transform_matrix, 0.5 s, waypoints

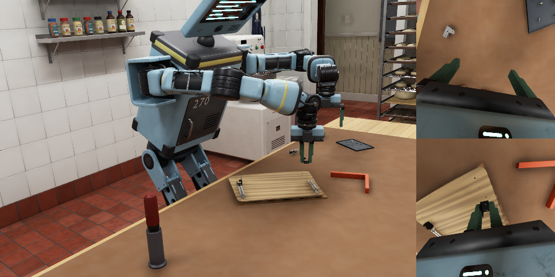R 542 17 852, -1 0 -100, 86 51 -1, 17. L 484 300 911, 1 0 -100, 91 41 0, 110. Base. Camera 1176 -1210 1352, -64 71 -29, 75 65 -6
right matrix: -0.510 0.860 -0.012 0.542 0.860 0.510 -0.002 0.017 0.005 -0.011 -1.000 0.852; gripper: 0.017
left matrix: -0.414 0.910 0.006 0.484 0.910 0.414 -0.004 0.300 -0.006 0.004 -1.000 0.911; gripper: 0.110
base: 0.000 0.000 0.000

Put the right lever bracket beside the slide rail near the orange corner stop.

right matrix: -0.689 0.725 -0.007 0.546 0.725 0.689 0.000 0.011 0.005 -0.006 -1.000 0.808; gripper: 0.000
left matrix: -0.414 0.910 0.005 0.484 0.910 0.414 -0.004 0.300 -0.005 0.003 -1.000 0.910
